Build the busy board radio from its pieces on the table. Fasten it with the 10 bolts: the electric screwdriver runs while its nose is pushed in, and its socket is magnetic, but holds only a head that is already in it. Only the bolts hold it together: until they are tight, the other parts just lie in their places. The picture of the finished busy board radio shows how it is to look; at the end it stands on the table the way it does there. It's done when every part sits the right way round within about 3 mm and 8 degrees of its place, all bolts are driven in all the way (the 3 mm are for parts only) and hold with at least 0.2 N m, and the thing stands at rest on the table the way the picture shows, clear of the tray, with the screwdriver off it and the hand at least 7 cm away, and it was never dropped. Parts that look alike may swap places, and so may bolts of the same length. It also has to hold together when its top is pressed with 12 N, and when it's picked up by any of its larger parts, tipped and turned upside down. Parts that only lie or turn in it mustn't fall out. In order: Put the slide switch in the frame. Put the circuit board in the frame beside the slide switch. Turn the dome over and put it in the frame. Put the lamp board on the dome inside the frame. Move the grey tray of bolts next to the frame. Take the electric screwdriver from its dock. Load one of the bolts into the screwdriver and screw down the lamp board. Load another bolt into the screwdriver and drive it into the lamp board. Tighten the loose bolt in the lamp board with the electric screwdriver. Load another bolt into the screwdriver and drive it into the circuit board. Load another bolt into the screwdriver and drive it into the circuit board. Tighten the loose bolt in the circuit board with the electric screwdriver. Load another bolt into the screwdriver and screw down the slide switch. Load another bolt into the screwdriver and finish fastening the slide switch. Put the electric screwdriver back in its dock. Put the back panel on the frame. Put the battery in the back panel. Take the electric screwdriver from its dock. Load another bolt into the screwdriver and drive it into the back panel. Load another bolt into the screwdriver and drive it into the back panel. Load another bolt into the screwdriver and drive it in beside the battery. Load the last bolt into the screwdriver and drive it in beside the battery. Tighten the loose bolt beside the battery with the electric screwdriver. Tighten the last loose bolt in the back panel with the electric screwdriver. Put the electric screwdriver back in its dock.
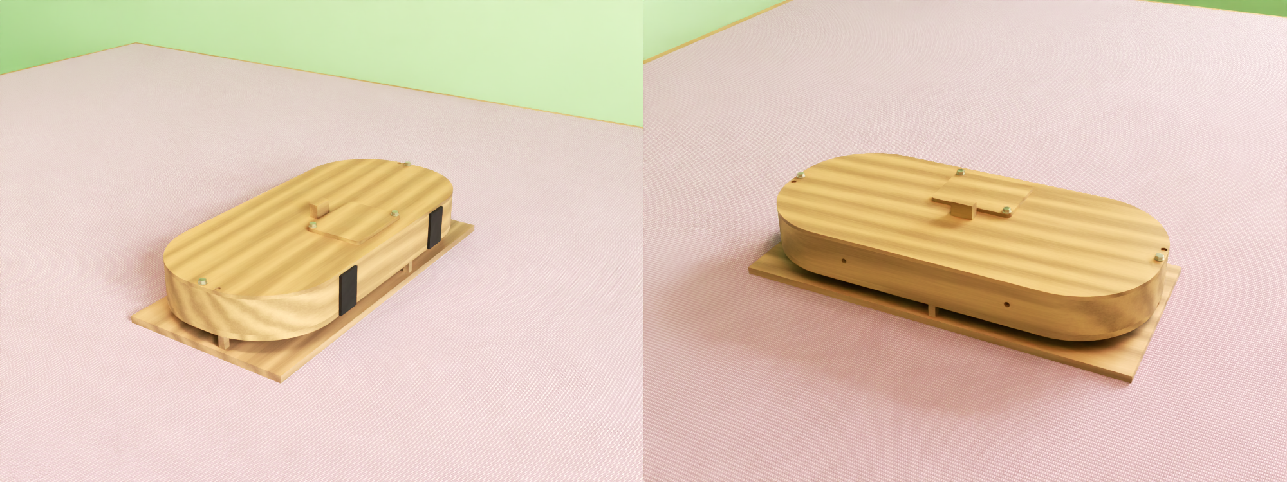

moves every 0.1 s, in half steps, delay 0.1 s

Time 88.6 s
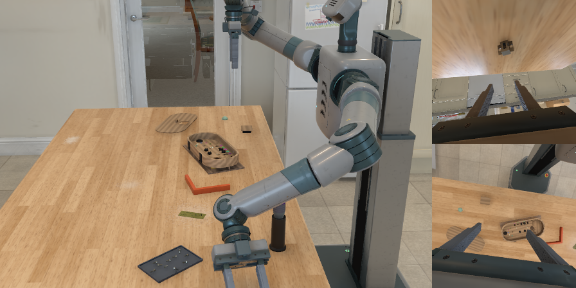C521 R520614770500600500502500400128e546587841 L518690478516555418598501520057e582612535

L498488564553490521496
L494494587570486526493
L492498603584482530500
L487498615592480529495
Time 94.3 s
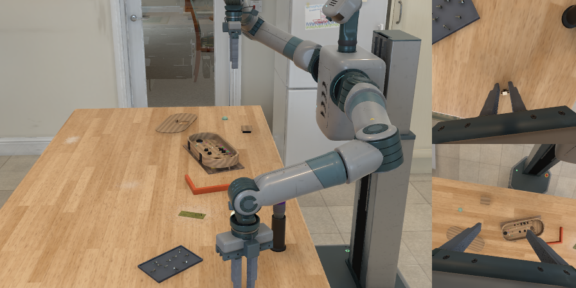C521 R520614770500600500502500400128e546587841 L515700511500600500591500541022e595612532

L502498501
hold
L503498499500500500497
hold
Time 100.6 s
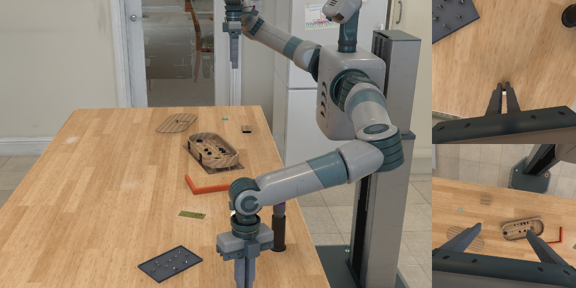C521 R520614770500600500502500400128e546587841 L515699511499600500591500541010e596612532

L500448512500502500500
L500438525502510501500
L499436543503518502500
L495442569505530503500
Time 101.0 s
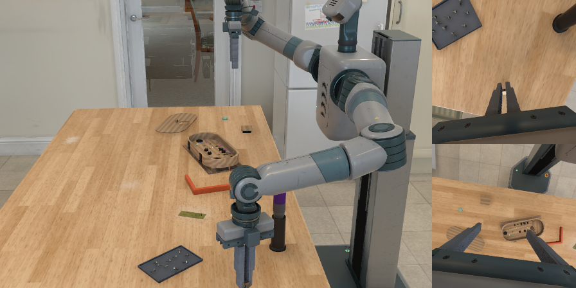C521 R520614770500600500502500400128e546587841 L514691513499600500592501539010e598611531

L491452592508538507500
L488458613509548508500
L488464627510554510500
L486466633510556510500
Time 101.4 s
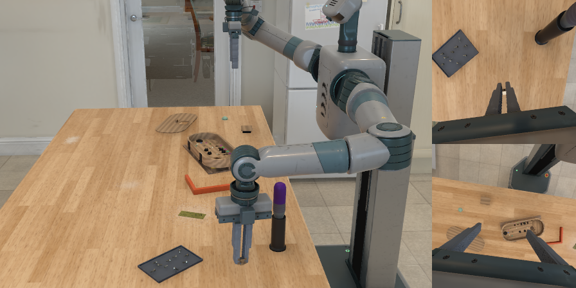C521 R520614770500600500502500400128e546587841 L513684528496600504598503517010e601611531

L487468635511556513500
L487468635511558513500
L487468635510558515500
L486468637510558515500
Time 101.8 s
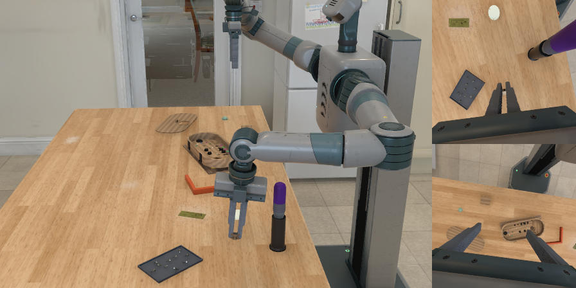C521 R520614770500600500502500400128e546587841 L510679549491599511598510486010e601610531

L487468640509556517500
L487468640508556518500e470486504
L488468638508556518500
L488468638507556520500
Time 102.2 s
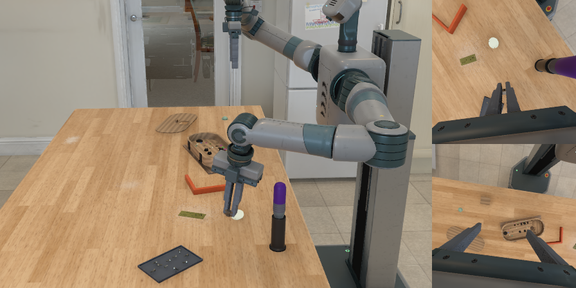C521 R520614770500600500502500400128e546587841 L508674572487597519587520456010e598609531

R502500501500502500500 L489470636507556520500
R498502496498508499500e503496499 L486470637506556522500e448482510
R494502490496520495493e508484498 L484470636505556524500
R487504479491538492500e514466499 L484468636504554525500
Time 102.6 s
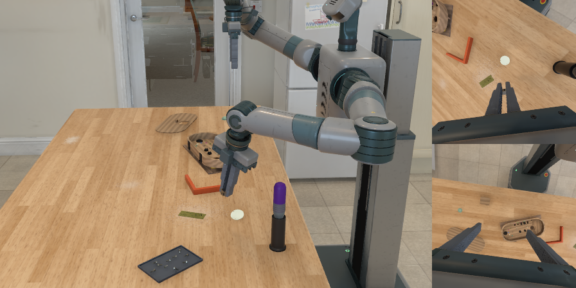C521 R520614770500600499500499400128e546586841 L505669594483595526566531432010e592607532

R479506468488556489500e518456497 L488468638502554524500
R472510456486572485493e507462492 L490466639501554526500e427474523
R466516451484584479500 L490464639503554527500
R460516445483590477493 L488464638502552529500
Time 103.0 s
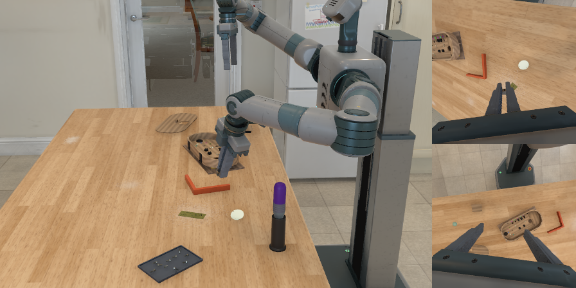C521 R516616765507599492468495405114e549580840 L503664616479592533537538416010e581603535

R458516444485592473500e476498482 L488466638502552529500
R461514443487592470493 L488466638501552531500
R461514443489592466500 L491462637501550531500e410470548
R464514442491592463493 L489462636500550532500
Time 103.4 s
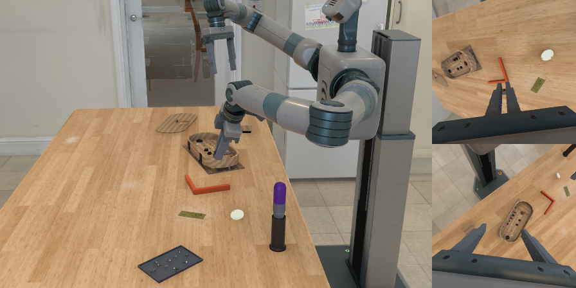C521 R509619755515597479424497435100e545579837 L501659639475588540504542409010e567599541

R463512444492590461500 L487462635497550533500
R461512443494588458493e471500474 L486464637497550533500
R461512443496586454500 L487466635496548535500
R459512442498584451493 L489468636498548536500e410476577
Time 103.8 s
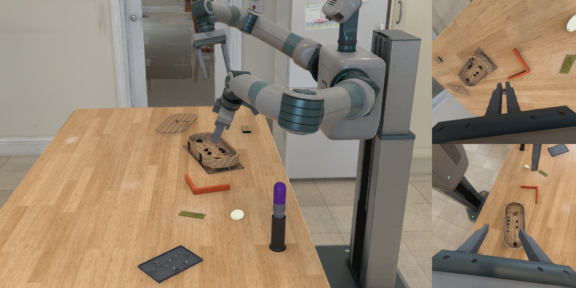C521 R502621746523591465403516480086e541580834 L498653661472584546471538412010e552595550

R461512443500584447500 L491468637497548537500
R460512445501582445493 L491468637497546537500
R460512445505580443500e467502465 L492468636496546539500e417478593
R461510443506576441493 L492468636496544539500
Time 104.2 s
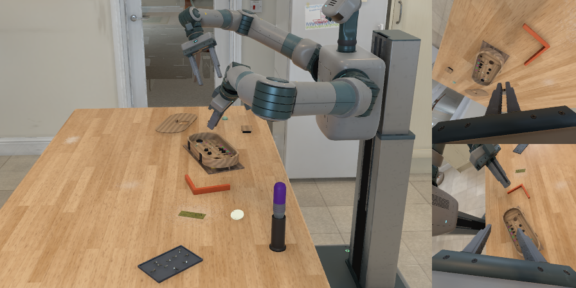C521 R495623737530583453414545525072e535580829 L496648684468579552442527423010e537590564

R464510442506570441500 L489466632496542539500
R472514445506560448493 L490468623495540536500
R481518448506550457500 L490470610495536534500e450482587
R495524451503534470493e481510477 L494476584496528528500
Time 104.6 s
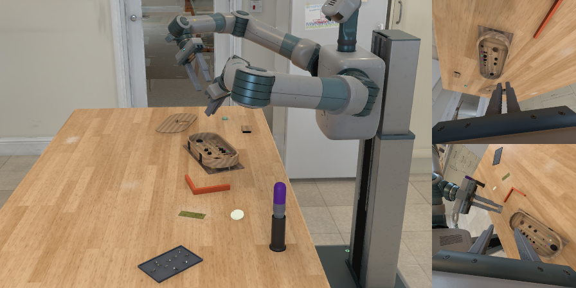C521 R489626728536574443448567554058e530581823 L494644705465574558421511439010e525587580

R505530455502522480500 L496482560498520520500
R513532461500512491493 L499488534500512512500
R517534466
R515528474500502500493
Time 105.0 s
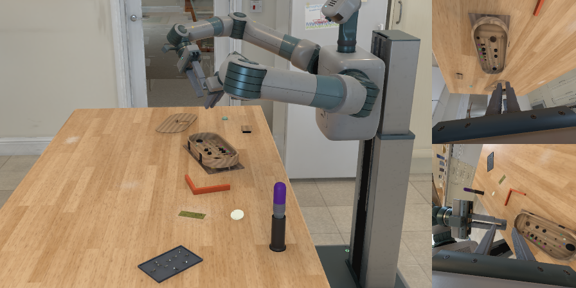C521 R489631721537570439464571560044e527582820 L493641715464571561414501449010e520584590

R511520481
R509510489499500502493
hold
hold
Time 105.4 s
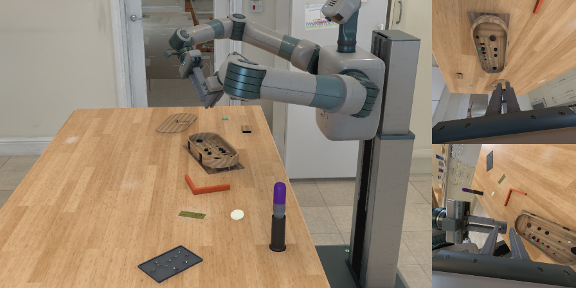C521 R491634718536570439464571561030e527583820 L493641715464571561414500449010e520584590

hold
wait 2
R501498498500500500503
hold
R503498499500500500497
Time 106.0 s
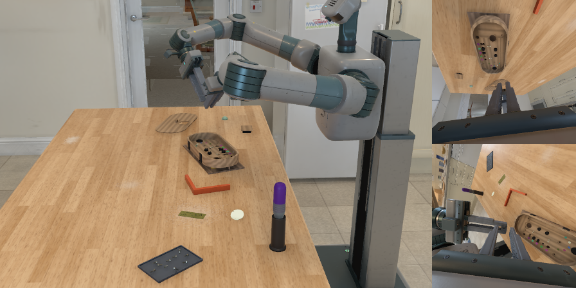C521 R491634718536570439464571560033e527584820 L493641715464571561414500449010e520584590

R503498499
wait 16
R504500498
R505502496
R507504495
R508506493503500499500
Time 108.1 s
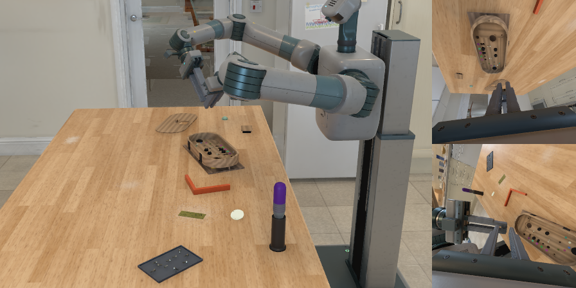C521 R491634718536570439464571560028e527584820 L493641715464571561414500449010e520584590

R509506492
R509506492
R507504492
R505504496
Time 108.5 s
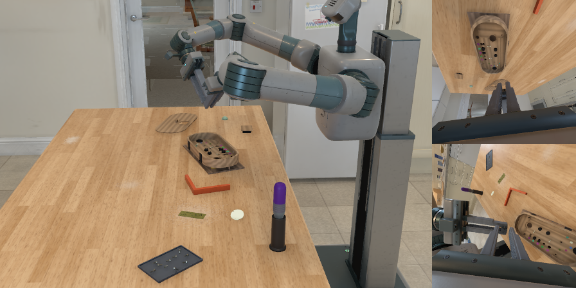C521 R492636717536571439464571561028e526584819 L493641715464571561414500449010e520584590

R504502498
R504502498
hold
R504500498
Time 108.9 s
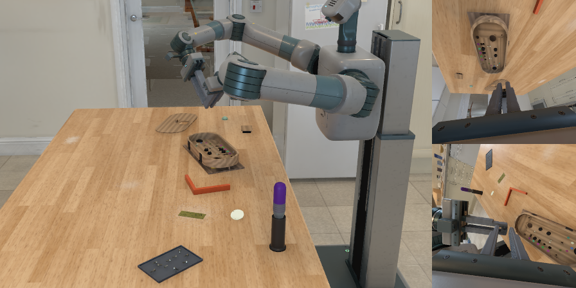C521 R493636716536571439464571561028e526584819 L493641715464571561414500449010e520584590

hold
hold
hold
hold
hold
hold
hold
hold
hold
hold
hold
hold
hold
hold
hold
hold
hold
hold
R504500498
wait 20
R503500499
R504502498
hold
hold
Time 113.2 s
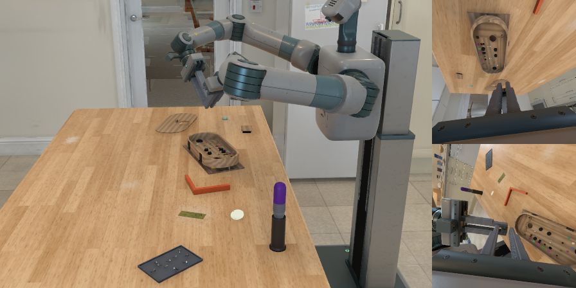C521 R493637716536571439464571561028e526584819 L493641715464571561414500449010e520584590

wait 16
R503500499
R502498501
R500494504
hold
hold
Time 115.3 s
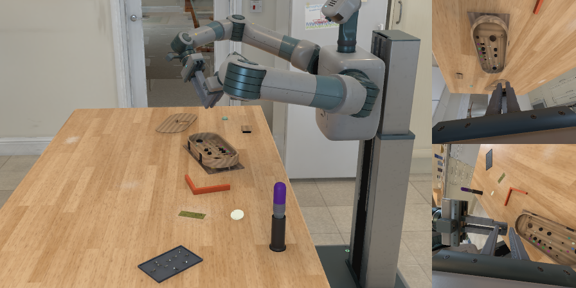C521 R493637716536571439464571561028e526584819 L493641716464571561414500449010e520584590

hold
R501498498500500500493
hold
R503498499500500500493
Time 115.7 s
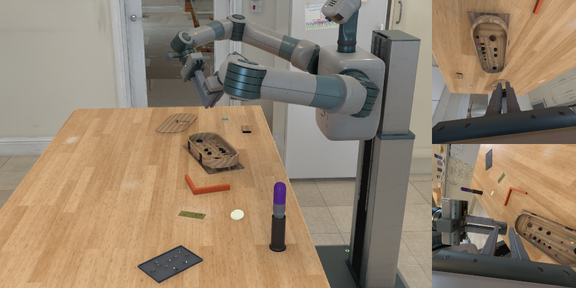C521 R493636716536571439464571561021e526584819 L493641715464571561414500449010e520584590

R503498499
R503498499500500500493
hold
hold
R503498499500500500504
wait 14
L501498498500498500517
hold
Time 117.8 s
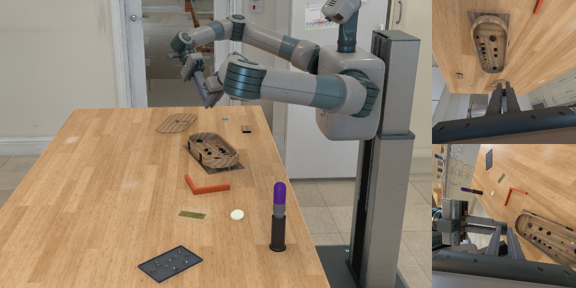C521 R493636716536571439464571561017e526584819 L493641715464571561414500449010e520584590

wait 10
L503498499
hold
hold
hold
hold
hold
hold
hold
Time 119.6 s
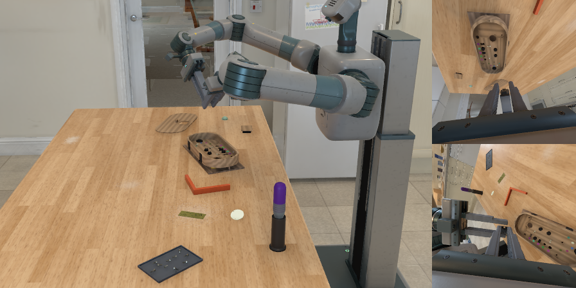C521 R493636716536571439464571561017e526584819 L493641715464571561414501448027e520584590

R502498501 L504496498
R501494503 L507492492
R498492508503502499500 L509484484
R499492511508508498500 L514476471501498498500
R501500514516516496500 L518474457501494494505
R508516514529526489500 L516484440501486487500
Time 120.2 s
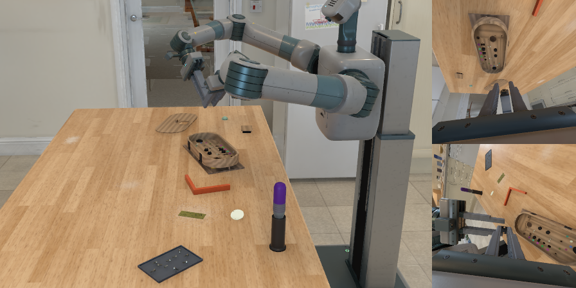C521 R492636717536571440466570562017e527584820 L494639713464571561415501448027e521583588

R515532513541538484500e507446483 L510500423500474475511e535494446
R524550511553550480500 L499524405501460462500
R526562510559562481500 L491542391502450453510
R532568509563568483500 L487558382502442448500
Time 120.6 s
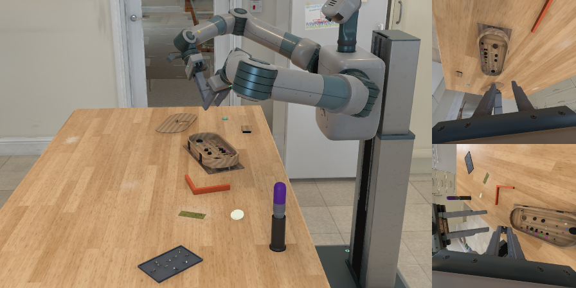C521 R494640720532579448485558580017e528576818 L495638702465575557422511438043e527582579

R533570510563572486500 L483566377501436445510e538528441
R533570510563576490500e494432430 L481570376498432446500
R535570511561578493500e486450428 L481570376497428448510
R535570511558580499500 L480570378496426450500
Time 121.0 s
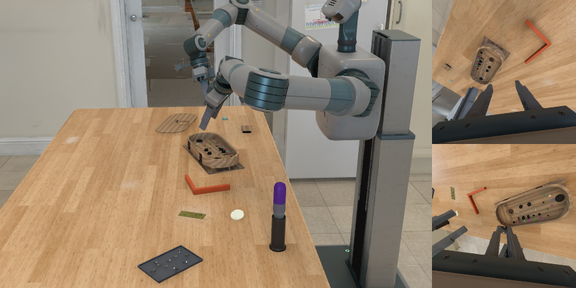C521 R499652721523592468524526593017e529563809 L492649682471584547455531416063e533587569

R535570511555582504500e483454409 L482570379494426453510
R533568512554582510500e476468408 L483570377493424457500
R533568512549582514500e468494415 L485572374492422458510
R528566511546576517500e461508418 L482572374490422462500
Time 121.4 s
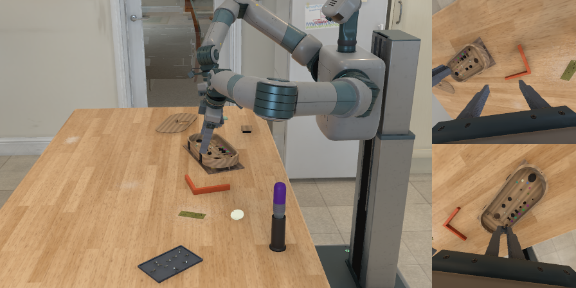C521 R504664722513599491564498577017e526555796 L489660662479592534502535406083e538591562

R526564510538568517500 L481574376489420464510
R521562507529552514500 L476572376485420466500
R518560505521538512500 L475570378483418470511e503516495
R511558504 L477566379483418474500
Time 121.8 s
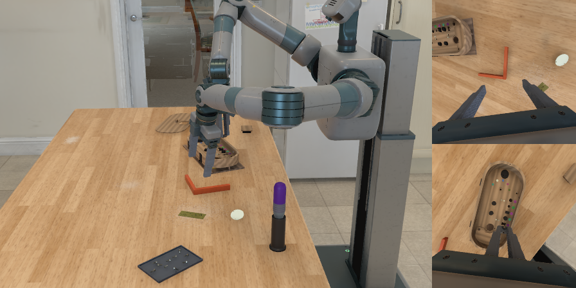C521 R508675724505599511589491545017e521555781 L485673641487597521550524417103e542594558

R508556507505512503500 L479564384481420477510
R504552505 L482558391481426480500
R502544504 L484554403482436483500e490512506
R502534501e479532497 L490540425485450489500
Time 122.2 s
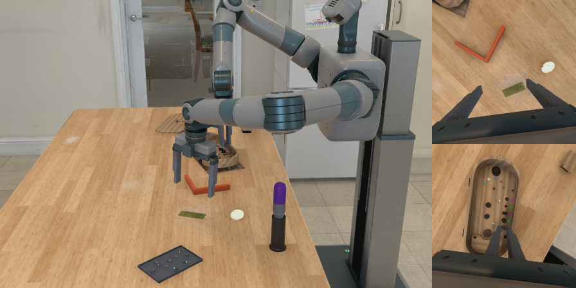C521 R510685724504599515593491535017e518559774 L481684622495600507584508447124e542597558

R503522502e483530506 L494526450490466494500
R503512502 L499514474493480496500
hold
hold
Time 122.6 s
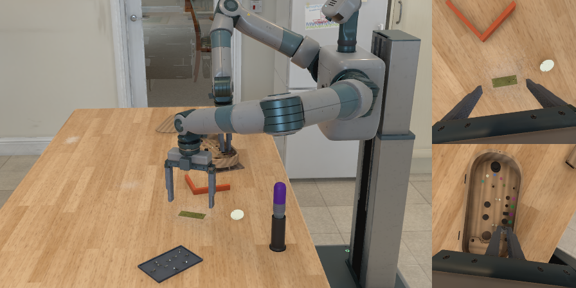C521 R510689724504599515593491535017e515563774 L479690611500600501595500468124e542598558

hold
hold
L502496501
hold
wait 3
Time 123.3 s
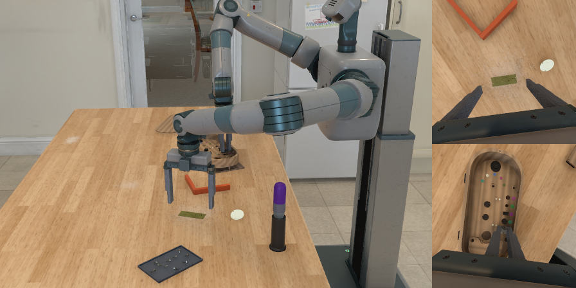C521 R510690724504599515593491535017e515563774 L479690611501600500595499469124e541598558

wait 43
R503500502e494512506
R502504504e491520511
R502506504501500503500e489526515
R502508504
R502508504e491526511
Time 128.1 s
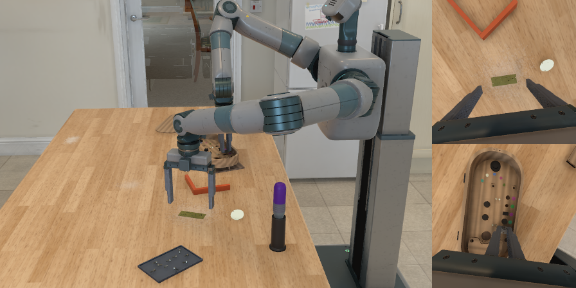C521 R510690725503599516593491535017e514565776 L479690611501600500595499469124e541598558

R502506501
R502506501
R502506501
hold
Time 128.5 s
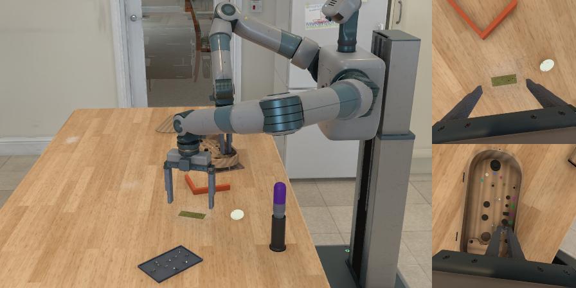C521 R510692725503599516593492535017e513568777 L479690611501600500595499469124e541598558

R502504501
hold
hold
R502498501
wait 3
